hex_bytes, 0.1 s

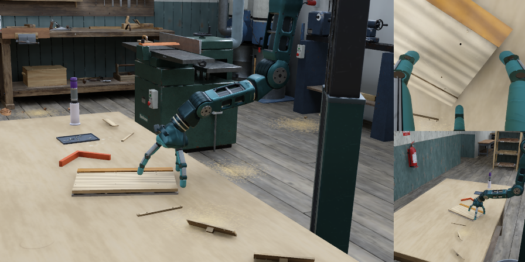R -76 556 1564, -13 99 -2, 98 13 13, 148, tips 0 -84 153, 73 42 153, -73 42 153. Base. Camera 593, 1 26 97, 100 -3 0

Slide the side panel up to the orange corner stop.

7FF7C78297FC80380D000800800800800800800800800800800800800
